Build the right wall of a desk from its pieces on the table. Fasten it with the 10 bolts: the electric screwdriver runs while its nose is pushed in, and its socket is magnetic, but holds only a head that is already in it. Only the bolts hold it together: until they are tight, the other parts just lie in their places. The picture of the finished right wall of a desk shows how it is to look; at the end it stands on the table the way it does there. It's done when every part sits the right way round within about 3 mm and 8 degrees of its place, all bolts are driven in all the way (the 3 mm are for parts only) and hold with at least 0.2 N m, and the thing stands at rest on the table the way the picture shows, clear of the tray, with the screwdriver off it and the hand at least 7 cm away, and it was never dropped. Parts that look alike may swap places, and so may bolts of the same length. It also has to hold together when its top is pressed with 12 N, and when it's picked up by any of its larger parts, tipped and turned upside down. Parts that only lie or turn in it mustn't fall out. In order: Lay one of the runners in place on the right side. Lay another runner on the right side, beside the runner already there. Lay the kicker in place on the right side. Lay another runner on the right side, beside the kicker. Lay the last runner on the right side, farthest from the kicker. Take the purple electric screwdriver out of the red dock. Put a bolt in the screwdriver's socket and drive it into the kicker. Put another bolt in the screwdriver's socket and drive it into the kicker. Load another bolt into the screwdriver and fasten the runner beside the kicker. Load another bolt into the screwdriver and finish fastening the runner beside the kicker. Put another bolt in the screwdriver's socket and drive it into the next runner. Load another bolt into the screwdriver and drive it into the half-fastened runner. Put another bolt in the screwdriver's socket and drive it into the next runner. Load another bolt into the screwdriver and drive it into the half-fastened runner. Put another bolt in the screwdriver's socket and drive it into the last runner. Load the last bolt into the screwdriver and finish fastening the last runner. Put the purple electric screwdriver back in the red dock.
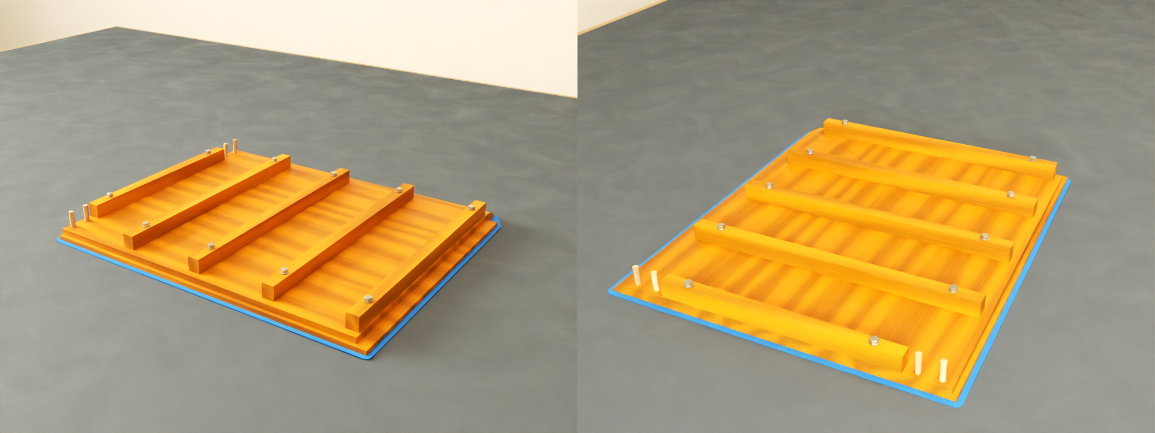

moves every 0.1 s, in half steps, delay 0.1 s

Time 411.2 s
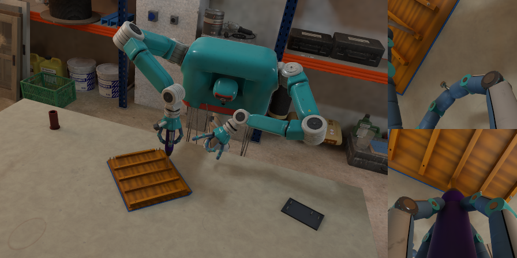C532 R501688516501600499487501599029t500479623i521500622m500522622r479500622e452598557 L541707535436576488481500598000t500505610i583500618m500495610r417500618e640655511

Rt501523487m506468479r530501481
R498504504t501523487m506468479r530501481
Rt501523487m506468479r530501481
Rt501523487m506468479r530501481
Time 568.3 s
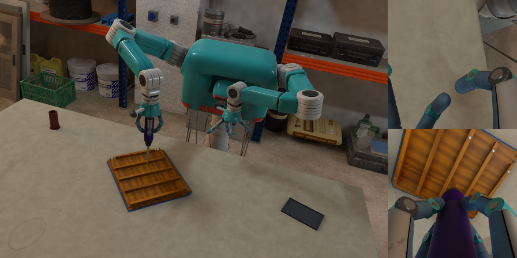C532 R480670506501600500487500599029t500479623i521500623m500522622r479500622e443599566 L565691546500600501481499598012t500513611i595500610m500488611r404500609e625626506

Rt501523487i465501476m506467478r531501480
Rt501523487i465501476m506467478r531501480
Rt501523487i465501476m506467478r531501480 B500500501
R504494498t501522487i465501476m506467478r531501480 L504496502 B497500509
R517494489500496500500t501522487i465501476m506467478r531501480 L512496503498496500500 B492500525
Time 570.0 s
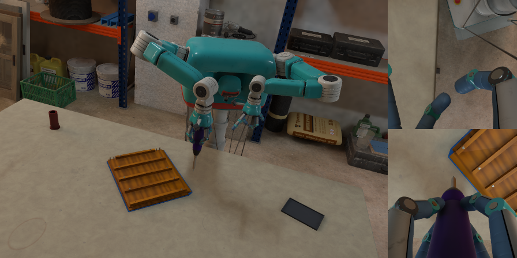C532 R525670498501600500452500588029t500479623i521500622m500522622r479500622e468599542 L590691567500600501446500584012t500513611i595500610m500488611r404500609e659626550

R471492516500506502500t501523487i465501476m506467478r531501480 L488496499500506500500
R485496509500504500500t501523487i465501476m506467478r531501480 L494498500500504500500
R492496503500502500500t501523487i465501476m506467478r531501480 L496498498
R494496504500502500500t501523487i465501475m506467478r531501480 L498498500500502500500
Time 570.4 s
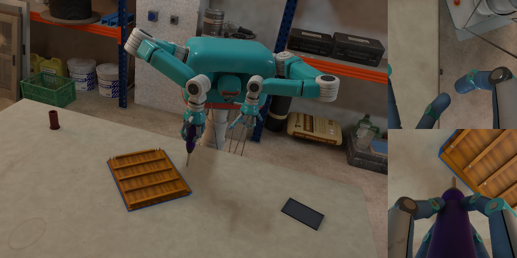C532 R521670500501600500455500589029t500479623i521500623m500522622r479500622e465598543 L588691566500600501449499586012t500513611i595500610m500488611r404500609e657626549

Rt501523487i465501476m506467478r531501480
Rt501523487i465501476m506467478r531501480
Rt501523487i465501476m506467478r531501480 B500500500
Rt501523487i465501476m506467478r531501480
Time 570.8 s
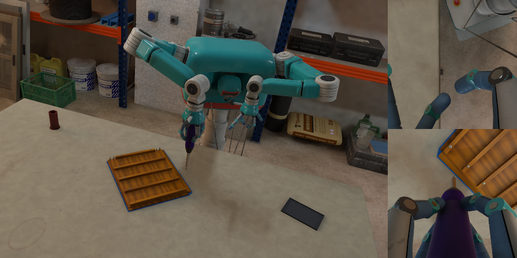C532 R520670501500600500455500589029t500479623i521500623m500522622r479500622e464598544 L588692567500600501449499586012t500513611i595500610m500488611r404500609e657626550

R496492504t501523487i465501476m506467478r531501480
R487494491t501523487i465501475m506467478r531501480
R471500476t501523487i465501475m506467478r531501480 L498498498
R452498465t501523487i465501476m506467478r531501480
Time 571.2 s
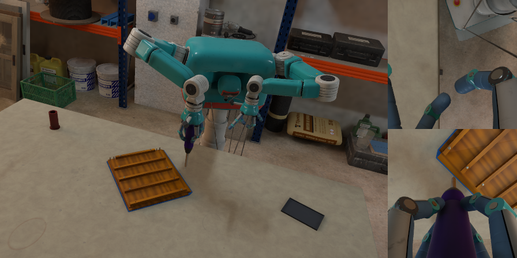C532 R518670498500600500455500589029t500479623i521500622m500522622r479500622e463599544 L588692567500600501449499586012t500513611i595500610m500488611r404500609e657626550

R437496454t501523487i465501476m506467478r531501480
R427498445t501523487i465501476m506467478r531501480
R423500441t501523487i465501476m506467478r531501480
R424502439t501523487i465501476m506467478r531501480
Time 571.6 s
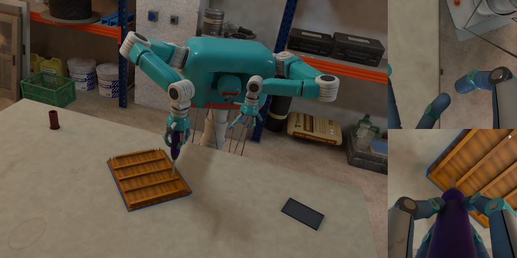C532 R502671486501600500455500589029t500479623i521500623m500522622r479500622e460604543 L588692566500600501449499586012t500513611i595500610m500488611r404500609e657626550

R424500439t501523487i465501476m506467478r531501480
R425500441500500498500t501523487i465501476m506467478r531501480
R425502441t501523487i465501476m506467478r531501480
R424506439t501523487i465501476m506467478r531501480
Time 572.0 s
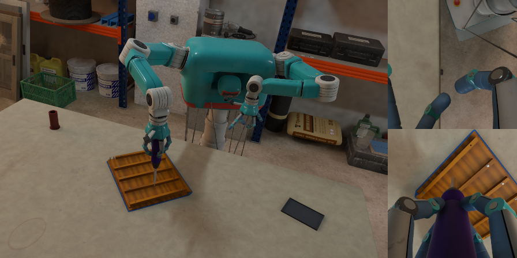C532 R486673472502600501455500589029t500479623i521500622m500522622r479500622e461610540 L588691566500600501449499586012t500513611i595500610m500488611r404500609e657626549

R431510444t501523487i465501476m506467478r531501480 L502498502
R452518463t501523487i465501476m506467478r531501480
R473520482t501523487i465501476m506467478r531501480
R488514495t501523487i465501476m506467479r531501480
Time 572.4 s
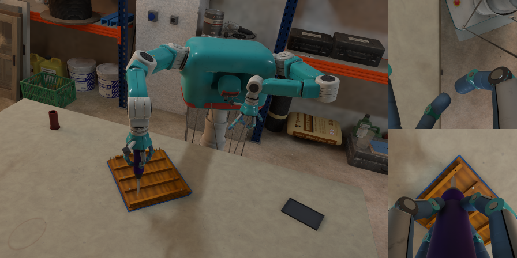C532 R475677464502600501455500589029t500479623i521500622m500522622r479500622e468619536 L588691566500600501449499586012t500513611i595500610m500488611r404500609e657626549

R496508500t501523487i465501476m506467479r531501480
R500502500t501523487i465501476m506468479r531501480
R500498502t501523487i465501476m506468479r531501480
Rt501523487i465501476m506468479r531501480
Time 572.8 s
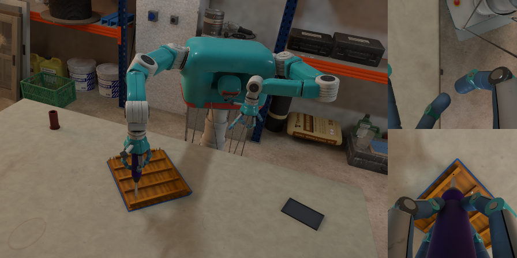C532 R474680463502600501455500589029t500479623i521500622m500522622r479500622e468620535 L588691566500600501449499586012t500513611i595500610m500488611r404500609e657626549

Rt501523487i465501476m506468479r531501480
R500494502t501523487i465501476m506468479r531501480
Rt501523487i465501476m506468479r531501480
Rt501523487i465501476m506468479r531501480
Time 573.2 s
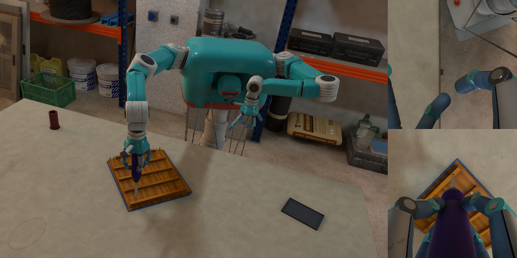C532 R474680463502600501455500589029t500479623i521500623m500522622r479500622e468620535 L588691566500600501449499586012t500513611i595500610m500488611r404500609e657626549

Rt501523487i465501476m506468479r531501480
Rt501523487i465501476m506468479r531501480
Rt501523487i465501476m506468479r531501480
Rt501523487i465501476m506468479r531501480
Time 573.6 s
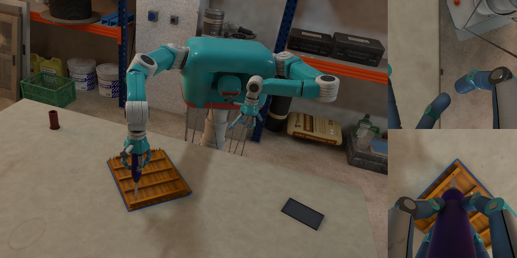C532 R474680463502600501455500589029t500479623i521500623m500522622r479500622e468620535 L588691566500600501449499586012t500513611i595500610m500488611r404500609e657626549

Rt501523487i465501476m506468479r531501480
Rt501523487i465501476m506468479r531501480
Rt501523487i465501476m506468479r531501480
Rt501523487i465501476m506468479r531501480
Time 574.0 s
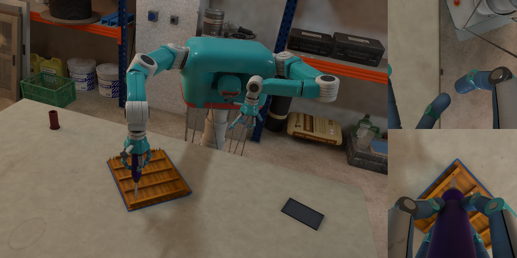C532 R474680463502600501455500589029t500479623i521500623m500522622r479500622e468620535 L588691566500600501449499586012t500513611i595500610m500488611r404500609e657626549

Rt501523487i465501476m506468479r531501480
R500494502t501523487i465501476m506468479r531501480
R500498500t501523487i465501476m506468479r531501480
R500502498t501523487i465501476m506468479r531501480
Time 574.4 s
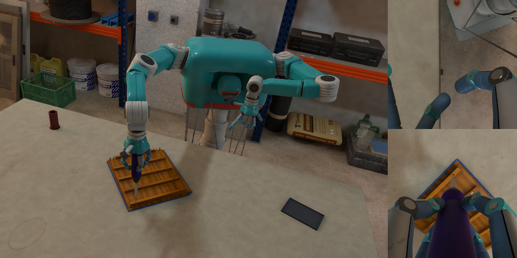C532 R474680463502600500455500590029t500479623i521500622m500522622r479500622e469620535 L588691566500600501449499586012t500513611i595500610m500488611r404500609e657626549

R502502498t501523487i465501476m506468479r531501480
R500502500t501523487i465501476m506468479r531501480
R500500502t501523487i465501476m506468479r531501480
R500498504t501523487i465501476m506468479r531501480
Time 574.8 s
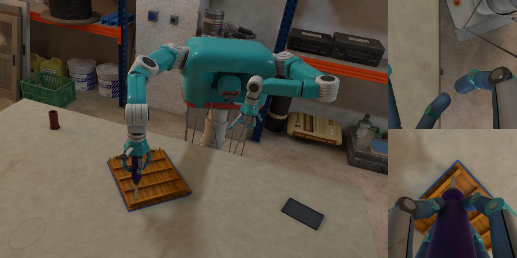C532 R474682462502600501455500589029t500479623i521500623m500522622r479500622e470622535 L588691566500600501449499586012t500513611i595500610m500488611r404500609e657626549

R500496502t501523487i465501476m506468479r531501480
R498496502t501523487i465501476m506468479r531501480
R500498502t501523487i465501476m506468479r531501480
Rt501523487i465501476m506468479r531501480
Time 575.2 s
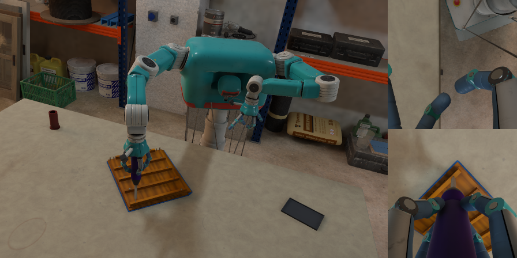C532 R474682462502600501455500589029t500479623i521500623m500522622r479500622e470622535 L588691566500600501449499586012t500513611i595500610m500488611r404500609e657626549

R500496504t501523487i465501476m506468479r531501480
Rt501523487m506468479r531501480
Rt501523487m506468479r531501480
Rt501523487m506468479r531501480
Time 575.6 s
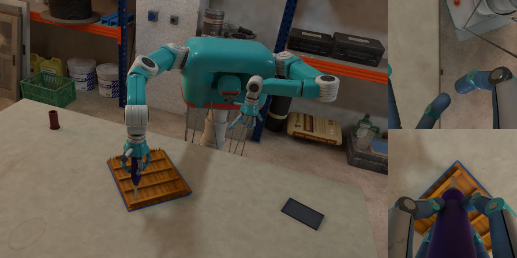C532 R474683463502600500455500589029t500479623i521500623m500522622r479500622e469622535 L588691566500600501449499586012t500513611i595500610m500488611r404500609e657626549

Rt501523487m506468479r531501480
Rt501523487m506468479r531501480
Rt501523487m506468479r531501480
R500496502t501523487m506468479
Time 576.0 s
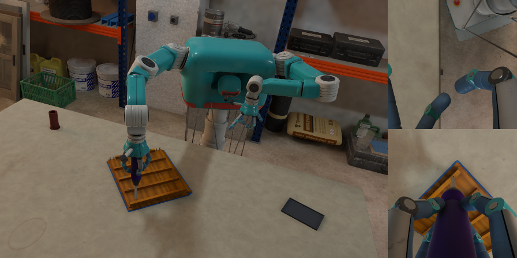C532 R474683463502600501455500589029t500479623i521500623m500522622r479500622e469622535 L588691566500600501449499586012t500513611i595500610m500488611r404500609e657626549

R500500502t501523487m506468479
R500504502t501523487m506468479
R500504502t501523487m506468479
R500504502t501523487m506468479
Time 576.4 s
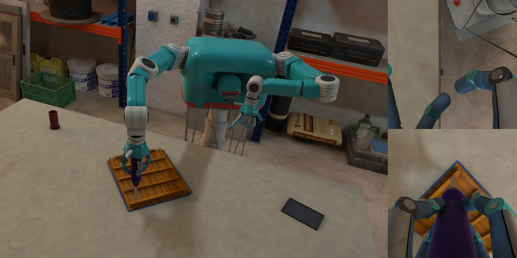C532 R474684463502600501455500589029t500479623i521500623m500522622r479500622e469623535 L588691566500600501449499586012t500513611i595500610m500488611r404500609e657626549

R500504502t501523487m506468479
R500502502t501523487m506468479
R500504502t501523487m506468479
R500508502t501523487m506468479
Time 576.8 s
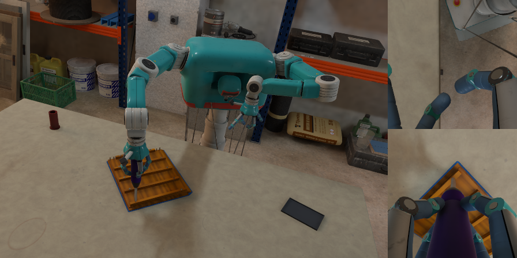C532 R474685462502600500455500589029t500479623i521500622m500521622r479500622e470624535 L588691567500600501449499586012t500513611i595500610m500488611r404500609e657626549

R500508502t501523487m506468479
R500506502t501523486m506468479
Rt501523486m506468479
R500506502t501523486m506468479
